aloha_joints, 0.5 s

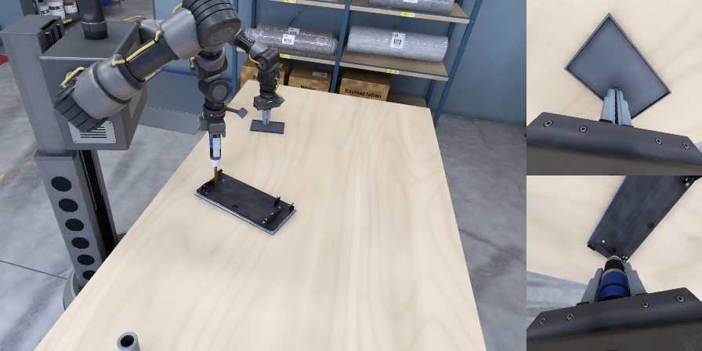R joints 128 6 -126 131 -43 11 17, 378 -98 927, 0 0 -100, 17 -99 0, 35. L joints 94 36 -122 74 -62 11 -117, 593 377 775, 1 0 -100, -92 -38 -1, 2. Torso joints 667. Base. Camera 402 -1124 1575, 11 80 -59, 99 -9 6
[1.643, 0.627, -2.130, 1.297, -1.077, 0.189, -2.048, 0.01, 2.233, 0.104, -2.208, 2.282, -0.755, 0.190, 0.298, 0.32, 0.667, 0.000, 0.000, 0.000]

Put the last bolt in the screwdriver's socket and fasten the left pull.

[1.672, 0.635, -2.126, 1.317, -1.103, 0.198, -2.044, 0.00, 2.226, 0.102, -2.211, 2.282, -0.755, 0.182, 0.296, 0.23, 0.667, 0.000, 0.000, 0.000]
